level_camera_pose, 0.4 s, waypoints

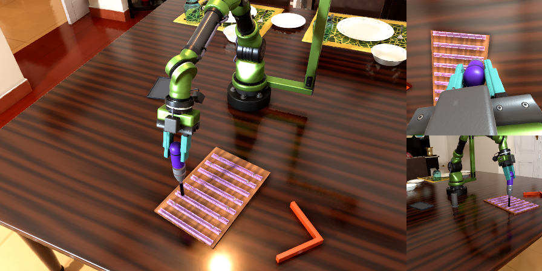R -97 626 616, -13 95 -29, -93 -1 36, 35. Camera 819, -3 68 74, 100 4 0
R476656404487595471407499536035

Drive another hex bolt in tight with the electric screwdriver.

R476655404487595471407499537000
